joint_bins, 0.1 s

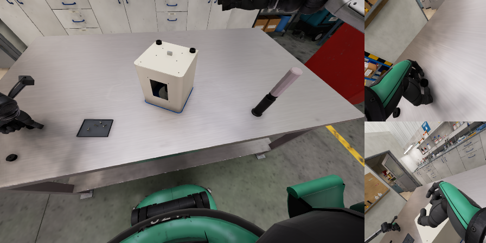R joints 99 78 -75 105 145 -32 25, 564 -184 360, 0 97 -26, 100 2 8, 20, tips 17 22 107, 17 71 108, 7 44 74, -10 40 66, -21 39 59. L joints 79 74 -84 97 44 -79 102, 523 486 -4, 0 0 -100, -35 -94 0, 20, tips 16 -23 107, 17 -71 107, 6 -44 74, -10 -40 66, -21 -39 59. Torso joints 173. Base. Camera 169 -18 441, 51 -15 -85, -22 -98 5

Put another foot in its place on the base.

128 128 128 128 128 128 128 54 128 128 128 128 128 128 128 128 128 128 128 128 128 128 128 128 128 128 128 128 128 128 51 128 127 128 128 129 128 128 128 128 128 128 128 128 128 128 128 128 128 128
